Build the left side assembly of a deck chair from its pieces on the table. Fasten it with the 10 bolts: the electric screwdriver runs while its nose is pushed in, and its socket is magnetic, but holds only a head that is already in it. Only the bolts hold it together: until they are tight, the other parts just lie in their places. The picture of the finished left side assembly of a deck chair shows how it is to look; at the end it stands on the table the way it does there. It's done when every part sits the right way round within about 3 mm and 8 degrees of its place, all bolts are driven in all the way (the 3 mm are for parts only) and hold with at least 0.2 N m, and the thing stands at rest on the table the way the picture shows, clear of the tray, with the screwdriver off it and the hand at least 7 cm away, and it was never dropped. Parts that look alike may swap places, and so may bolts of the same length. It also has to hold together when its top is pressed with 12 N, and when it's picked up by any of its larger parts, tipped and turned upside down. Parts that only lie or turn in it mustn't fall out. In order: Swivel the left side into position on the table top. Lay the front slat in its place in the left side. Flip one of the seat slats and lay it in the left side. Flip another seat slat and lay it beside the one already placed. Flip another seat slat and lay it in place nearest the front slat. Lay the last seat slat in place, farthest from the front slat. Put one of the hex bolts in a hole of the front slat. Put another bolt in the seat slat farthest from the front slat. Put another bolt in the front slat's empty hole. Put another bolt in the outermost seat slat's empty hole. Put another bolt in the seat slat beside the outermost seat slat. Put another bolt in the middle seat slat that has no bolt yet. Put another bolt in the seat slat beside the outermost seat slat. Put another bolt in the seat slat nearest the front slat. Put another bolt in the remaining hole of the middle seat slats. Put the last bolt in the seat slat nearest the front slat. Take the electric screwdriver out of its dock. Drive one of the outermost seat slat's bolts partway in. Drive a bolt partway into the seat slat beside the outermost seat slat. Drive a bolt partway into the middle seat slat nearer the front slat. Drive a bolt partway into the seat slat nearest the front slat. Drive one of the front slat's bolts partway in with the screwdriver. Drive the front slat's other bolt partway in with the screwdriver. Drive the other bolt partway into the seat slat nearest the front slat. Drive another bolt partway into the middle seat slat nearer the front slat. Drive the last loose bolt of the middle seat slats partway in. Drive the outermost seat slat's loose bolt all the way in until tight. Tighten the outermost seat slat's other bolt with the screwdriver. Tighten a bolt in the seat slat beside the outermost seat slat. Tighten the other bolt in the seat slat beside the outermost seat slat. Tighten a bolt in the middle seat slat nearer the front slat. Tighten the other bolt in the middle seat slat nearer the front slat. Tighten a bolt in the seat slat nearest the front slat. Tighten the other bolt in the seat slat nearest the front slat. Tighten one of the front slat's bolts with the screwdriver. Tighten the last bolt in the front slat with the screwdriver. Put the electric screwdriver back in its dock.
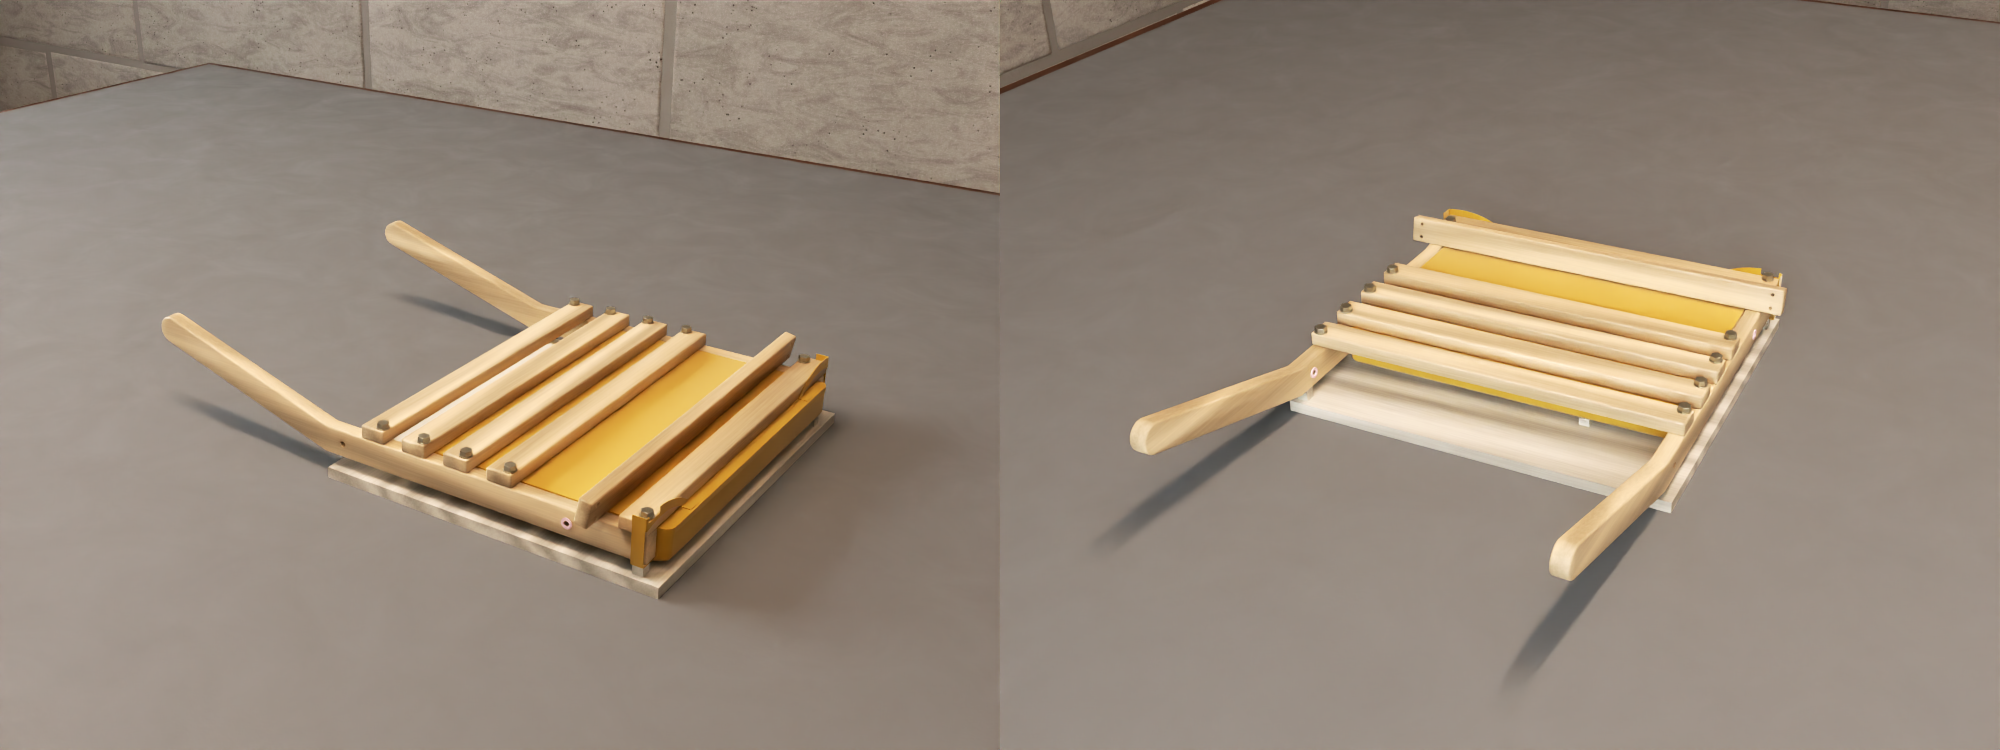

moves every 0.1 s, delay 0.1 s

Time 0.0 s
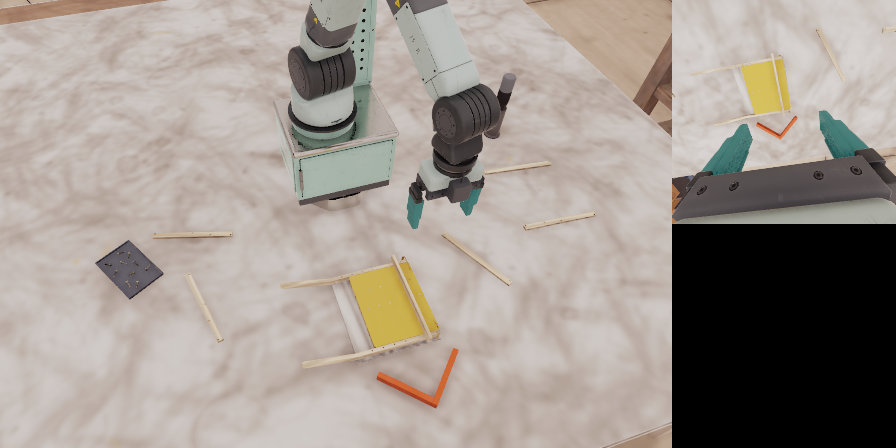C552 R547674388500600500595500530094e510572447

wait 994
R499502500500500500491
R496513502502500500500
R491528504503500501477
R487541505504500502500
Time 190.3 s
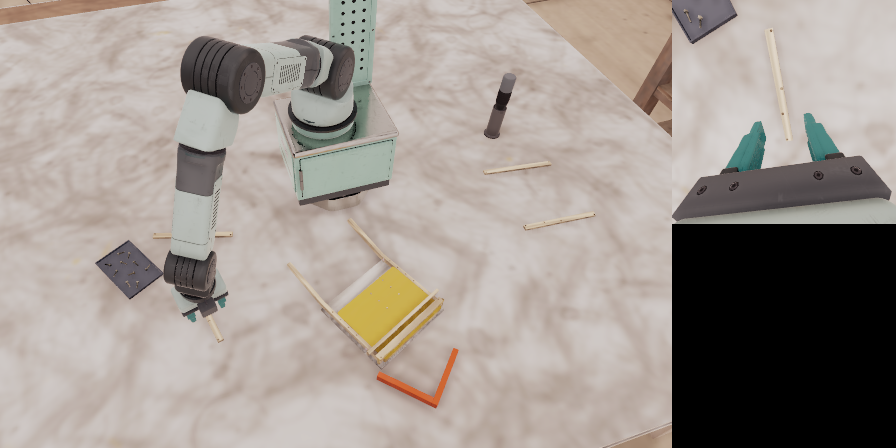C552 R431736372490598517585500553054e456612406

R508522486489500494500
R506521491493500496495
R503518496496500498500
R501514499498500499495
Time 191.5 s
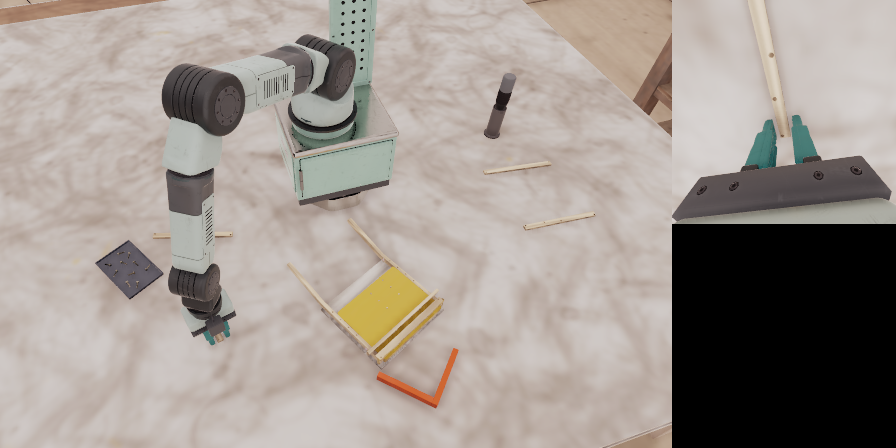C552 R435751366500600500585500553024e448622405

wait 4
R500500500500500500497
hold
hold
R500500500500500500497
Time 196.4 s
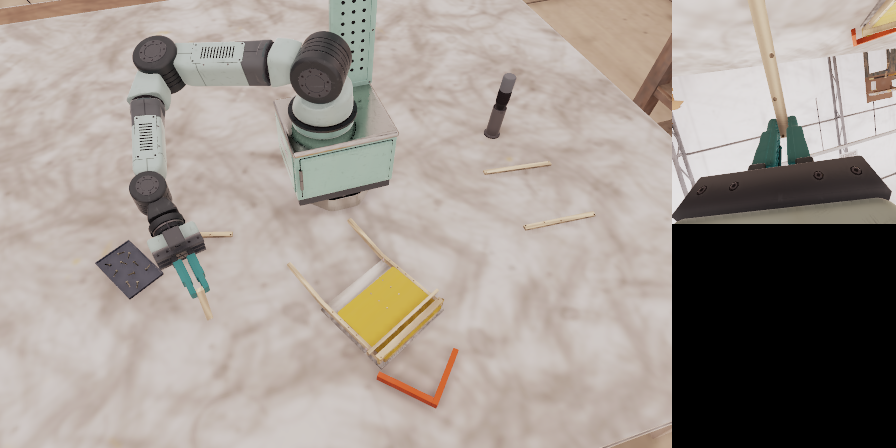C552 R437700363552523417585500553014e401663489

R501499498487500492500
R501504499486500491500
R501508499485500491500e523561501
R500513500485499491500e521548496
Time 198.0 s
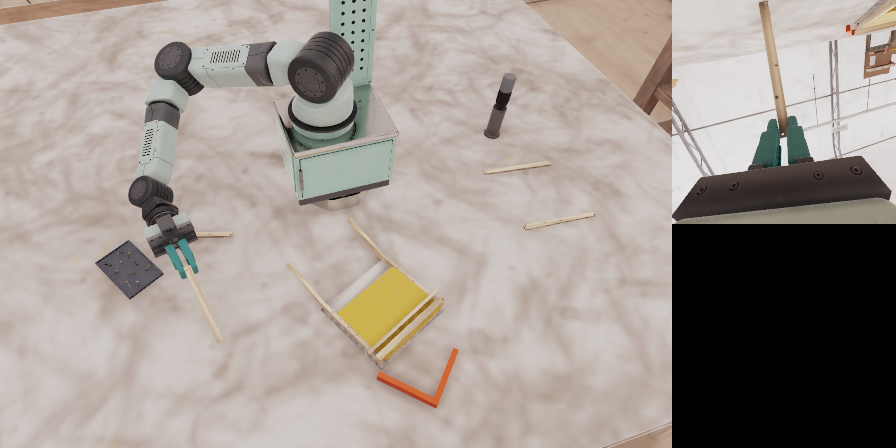C552 R425711382552511415585500552014e405671506

R489512517516499509500
R490513516516500509500
R491514515515500510500
R492515514515500510500
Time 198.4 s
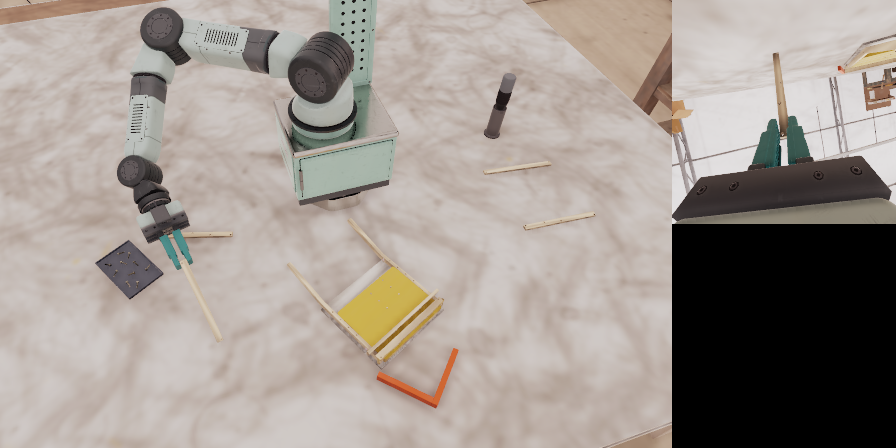C552 R421716389549535420585500553014e404655505

R493515513516500509500
R493516512516500509500
R493516511515500509500
R493517511516500510500
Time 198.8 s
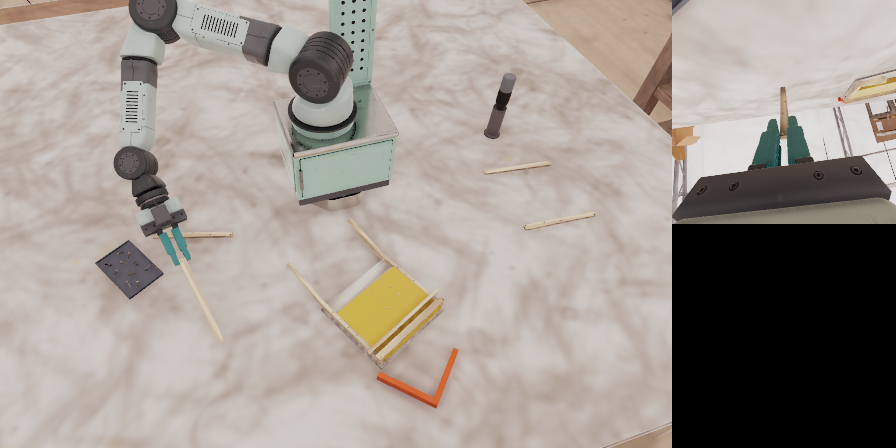C552 R417722395543558431585500552014e404638498

R493518510516499510500
R494519510516499510500
R495519509516500510500
R496519508516500510500
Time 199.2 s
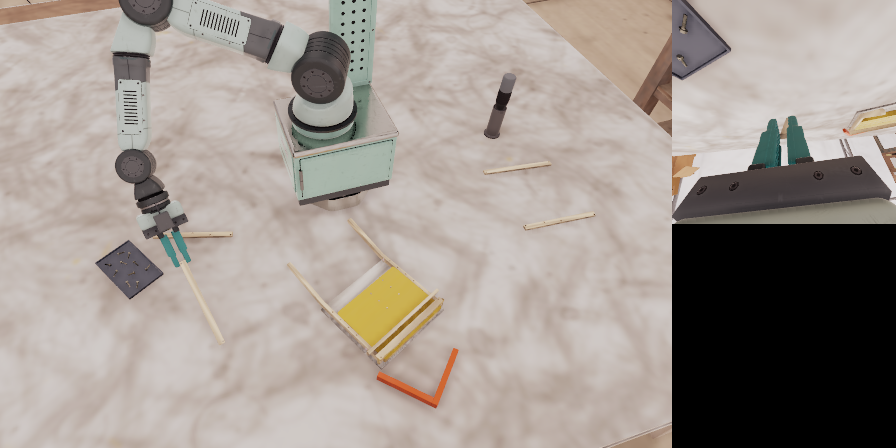C552 R414732400531581450585500553014e407621479

R496519507516500509500
R496520506516500509500
R496520506516500510500
R497520506515500510500
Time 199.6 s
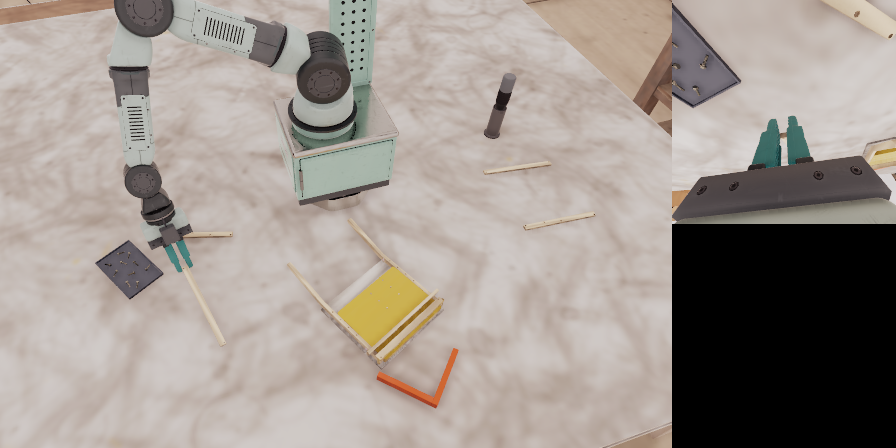C552 R412739402521593468585499553014e411615463

R497520505515500510500
R498520503515500510500
R498517502514500509500
R500515501513500507500
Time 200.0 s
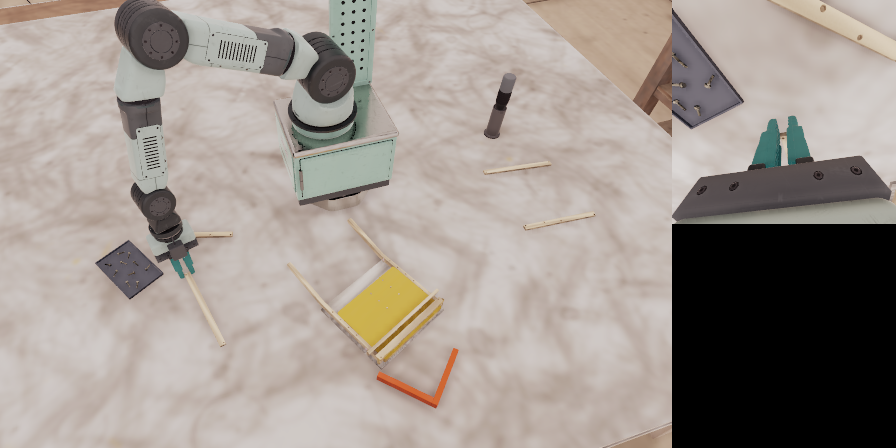C552 R411748404506599489585500553014e422613438

R500511500509500505500
hold
R501501500501500501500
hold
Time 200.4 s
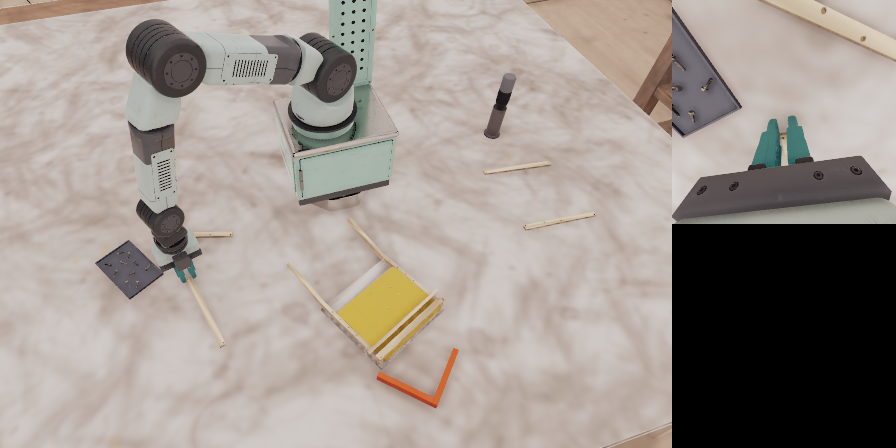C552 R411751404500600500585500553014e430616423

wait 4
R500500500500500500515
R500500500500500500512
hold
hold
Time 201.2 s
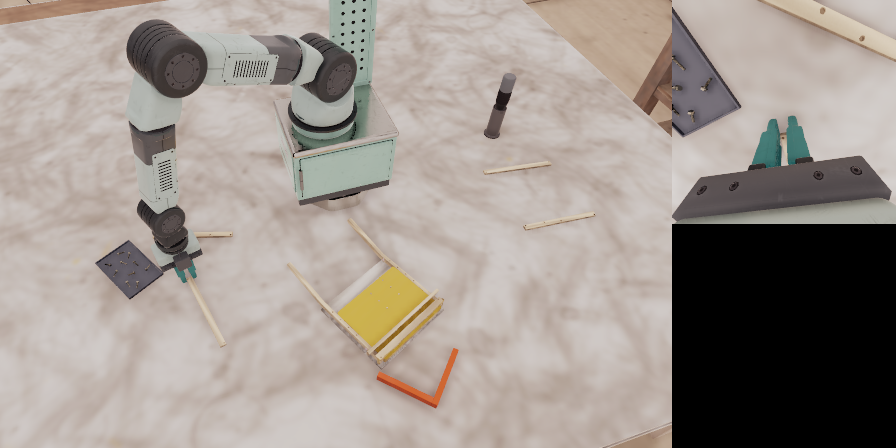C552 R411751404500600500585500553015e431616423

hold
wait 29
R502499496
R507497489
R512497480
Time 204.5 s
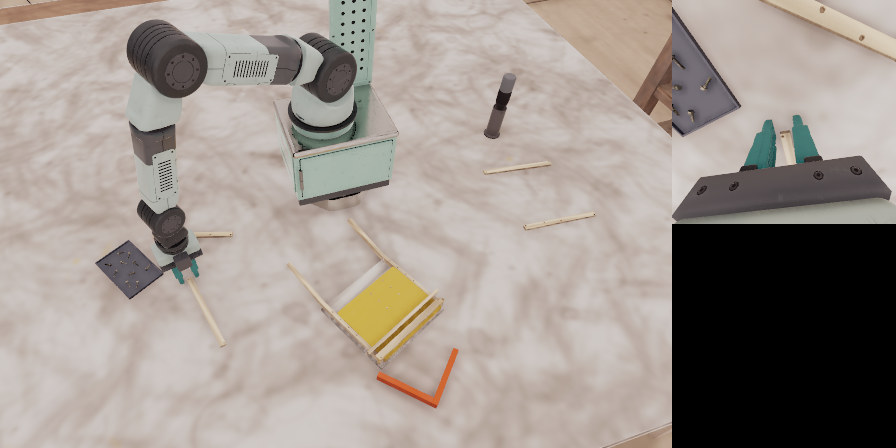C552 R412751403500600500585500553026e432615422

R516498473
R519500471
R519501469
R515502473
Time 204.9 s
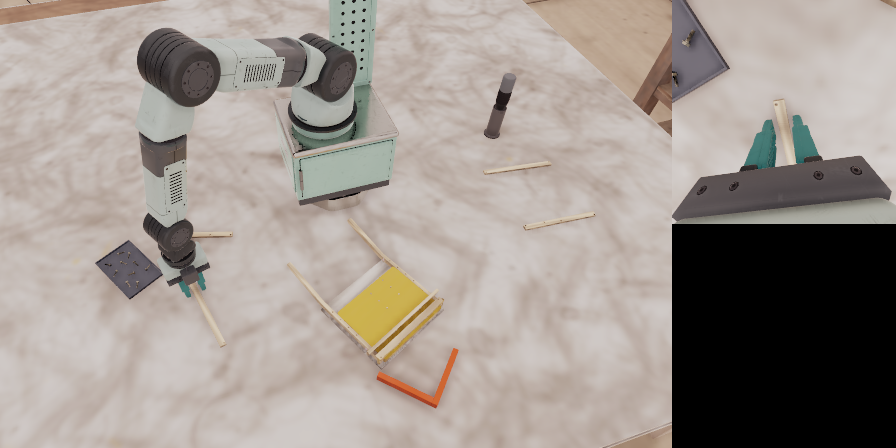C552 R418750393500600500585500553026e438616416

R513503480
R508502489
R503501495
R500500499
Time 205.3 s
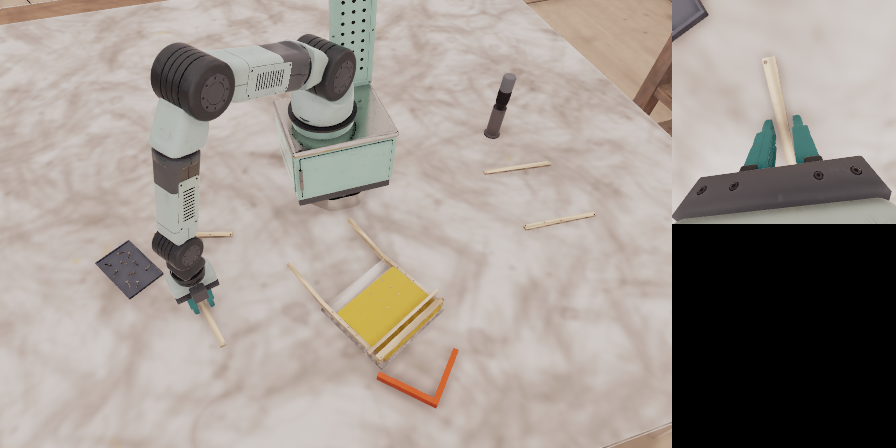C552 R424751384500600500585500553026e444618410

hold
hold
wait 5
R499499501500500500493
hold
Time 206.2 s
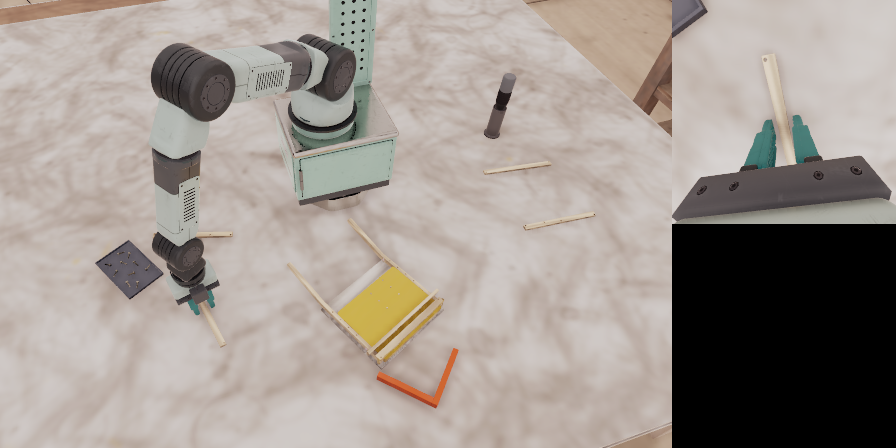C552 R424751384500600500585500553026e443618410

hold
R500501500500500500493
hold
R500500500500500500495
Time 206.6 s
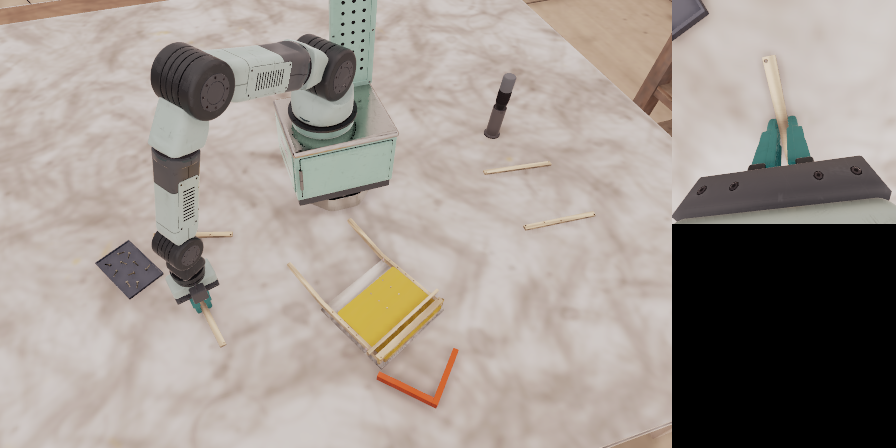C552 R424751384500600500585500553014e443618410

hold
R500500500500500500495
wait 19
R500495500
R500484500
R505473500500502500500e512478506
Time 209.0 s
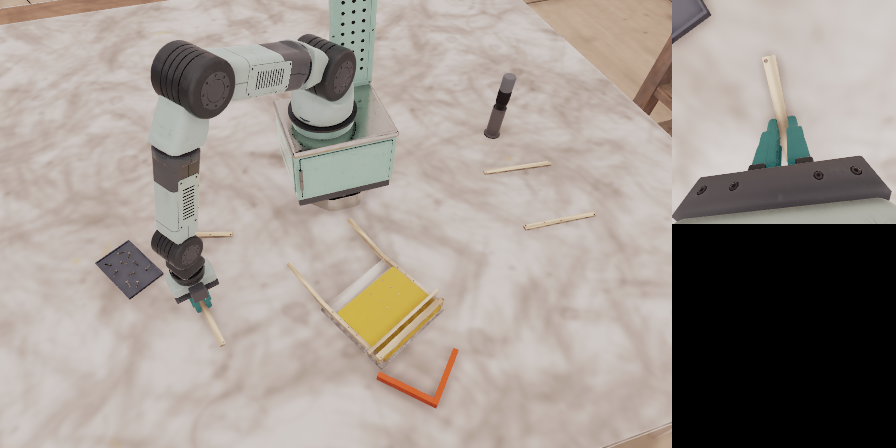C552 R424749384500600500585500553014e444617411

R515468501500506500500
R526468501500510500500
R538471504500514500500
R543477505501516499500
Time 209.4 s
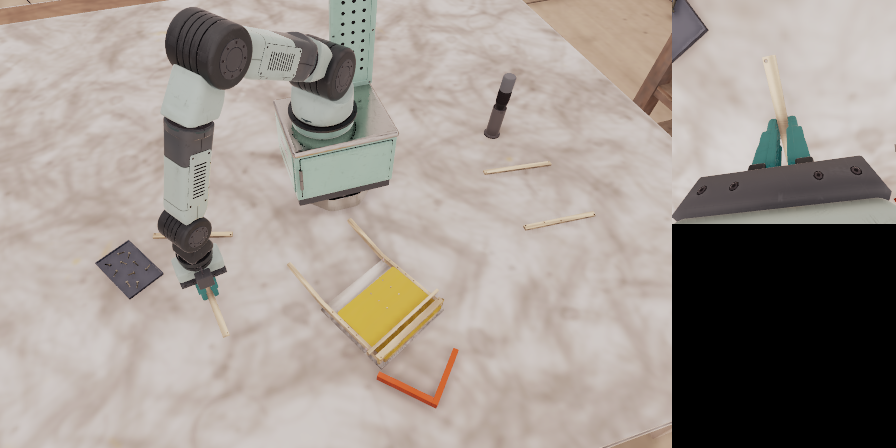C552 R432736385500600500590501543014e452605414

R543482503501516499500
R538487502500515500500
R530491502500512500500
R529492503500511500500
